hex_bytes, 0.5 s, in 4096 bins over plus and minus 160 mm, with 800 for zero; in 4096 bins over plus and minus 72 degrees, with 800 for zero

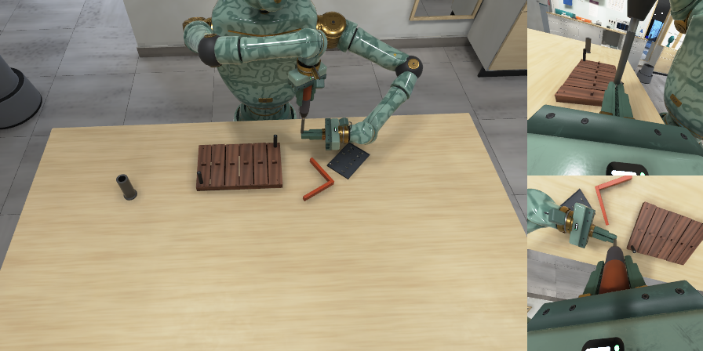R 121 888 925, 0 100 0, -85 0 -52, 34. L 131 1060 924, -99 9 6, 6 -1 100, 3. Base. Camera 1190, -1 82 58, 100 1 0

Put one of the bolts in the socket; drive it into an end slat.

800800800800800800FFF7D5803805800800800D80800800800
